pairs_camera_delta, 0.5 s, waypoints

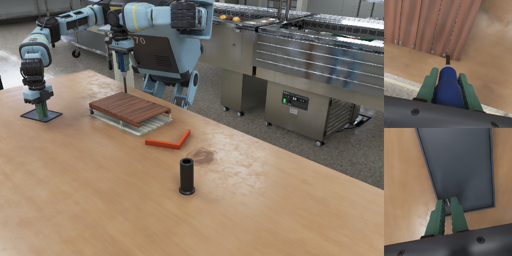R -621 -52 1461, 1 90 44, 42 -40 81, 12. L -300 -265 1531, 1 90 44, -80 -26 55, 34. Base. Camera 619, 0 -90 -44

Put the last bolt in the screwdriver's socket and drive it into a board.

R: position x=+4 y=-1 z=+5 | L: position x=+0 y=+5 z=+3 rotation rx=+0.1 ry=+0.0 rz=+0.1 grip=-14 | base forward=+0 left=+0 turn_left=+0.0
